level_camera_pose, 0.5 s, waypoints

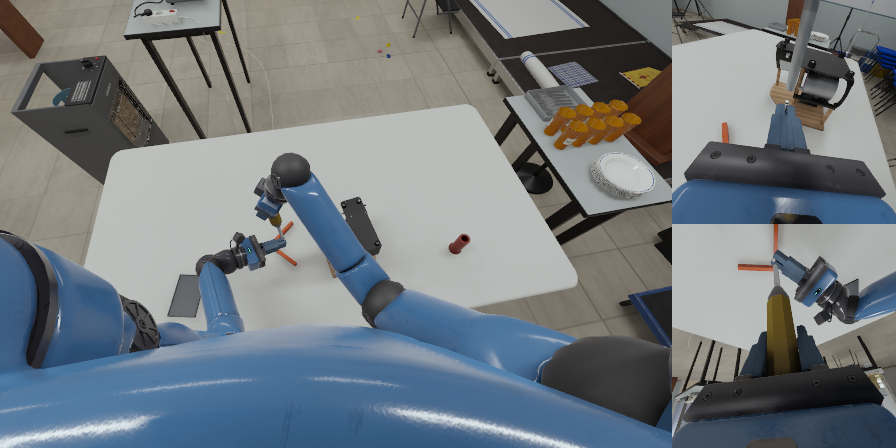R -183 620 370, -43 89 17, -38 -1 -93, 36. L -176 820 358, 84 28 47, 49 0 -87, 2. Base. Camera 977, 0 89 46, 100 0 0
R454655342457589517462499407036 L456705340584528547549500413002 B500500500

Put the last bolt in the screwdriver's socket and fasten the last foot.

R454655342457589517462499407027 L455701340584528547549500413000
